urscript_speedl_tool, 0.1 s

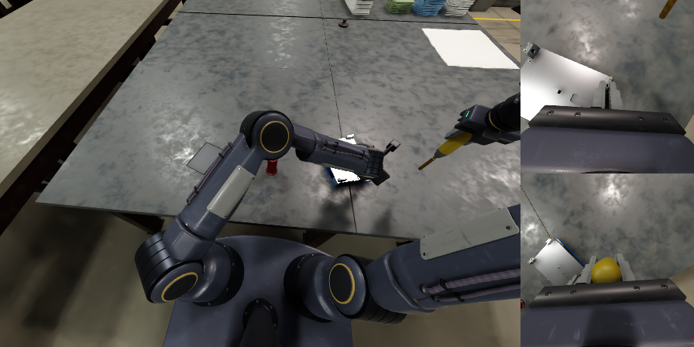R 566 420 368, 20 91 36, 87 0 -50, 34. L 412 607 369, 54 76 35, 51 4 -86, 6. Base. Camera 691, 0 86 51, 100 0 0

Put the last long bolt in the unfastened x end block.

speedl(in_tool([0.000, 0.000, 0.000, 0.00, 0.00, 0.00]), a=5) # right
rq_move(254) # right
speedl(in_tool([-0.007, -0.002, 0.003, 0.00, 0.00, 0.00]), a=5) # left
rq_move(255) # left
set_base([0.000, 0.000, 0.00])
